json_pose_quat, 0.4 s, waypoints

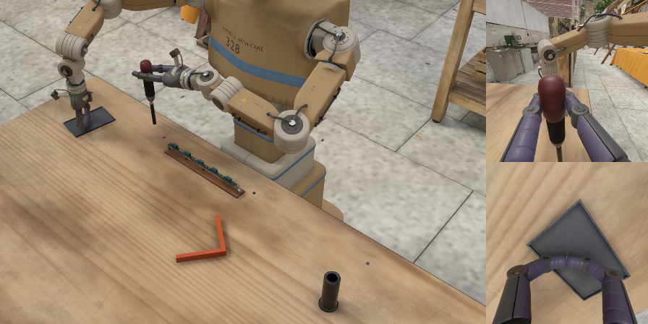R 473 -407 6, 0 -1 -100, -76 -64 0, 0, tips 0 -8 130, 0 6 131. L 360 -174 273, 14 -98 -12, -99 -14 3, 13, tips 0 -7 150, 0 -37 157. Base. Camera 1220 992 1178, -55 -50 -67, -67 74 -1
{"right": {"position": [0.473, -0.407, 0.006], "rotation": [0.002, 0.907, -0.421, 0.003], "gripper": 0.000, "thumb": [0.000, -0.008, 0.130], "index": [0.000, 0.006, 0.131]}, "left": {"position": [0.360, -0.174, 0.273], "rotation": [0.443, 0.572, -0.483, 0.493], "gripper": 0.013, "thumb": [0.000, -0.007, 0.150], "index": [0.000, -0.037, 0.157]}, "base": [0.000, 0.000, 0.000]}

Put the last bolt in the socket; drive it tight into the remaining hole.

{"right": {"position": [0.474, -0.407, 0.012], "thumb": [0.000, -0.005, 0.128], "index": [0.000, 0.001, 0.128]}, "left": {"position": [0.360, -0.174, 0.274], "rotation": [0.442, 0.572, -0.484, 0.494], "gripper": 0.000, "thumb": [0.004, -0.056, 0.111], "index": [-0.004, 0.026, 0.139]}}
